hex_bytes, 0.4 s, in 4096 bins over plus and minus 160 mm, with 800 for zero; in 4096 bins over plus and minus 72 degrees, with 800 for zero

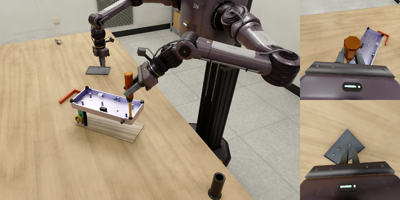R -303 734 1349, 0 100 0, 73 0 -69, 10. L -84 502 726, -76 64 -7, -8 0 100, 29. Base. Camera 782, 0 60 80, 100 0 0

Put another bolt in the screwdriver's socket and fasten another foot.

800800800800800800E877FC800802800800800D19800800800
